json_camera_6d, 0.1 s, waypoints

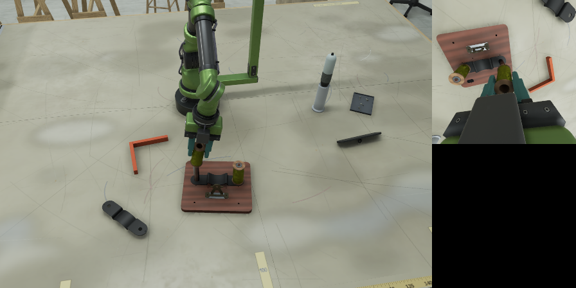R -49 20 1023, -16 68 71, -99 -11 -12, 36. Camera 1652, 0 -70 -72
{"arm": {"position": [-0.049, 0.020, 1.023], "rotation": [0.002, 0.721, -0.692, -0.987, -0.111, -0.119], "gripper": 0.036}}

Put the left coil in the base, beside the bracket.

{"arm": {"position": [-0.049, 0.023, 1.027], "rotation": [0.002, 0.721, -0.693, -0.987, -0.111, -0.119], "gripper": 0.000}}
